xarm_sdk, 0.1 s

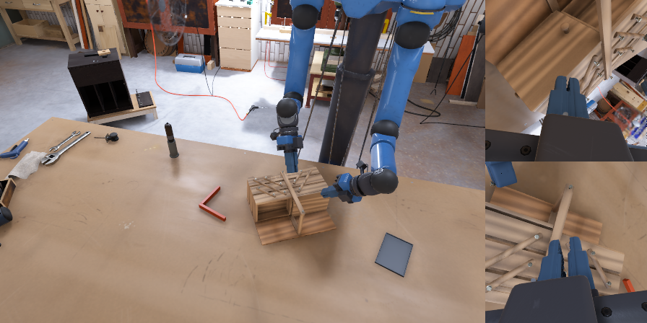R 609 49 219, 48 45 -76, 88 -26 40, 10. L 591 182 161, -2 -71 -70, 16 -69 70, 2. Base. Camera 1336 359 948, -60 -44 -67, -58 81 -1
right.set_servo_cartesian([608.7, 49.2, 219.4, 152.1, -31.0, 89.0])
right.set_gripper_position(92)
left.set_servo_cartesian([590.5, 182.2, 160.8, 135.0, 7.1, 5.8])
left.set_gripper_position(17)
base.move(0.0, 0.0, 0.0)

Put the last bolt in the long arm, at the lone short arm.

left.set_servo_cartesian([596.9, 162.4, 163.9, 133.7, 14.6, 10.5])
left.set_gripper_position(0)
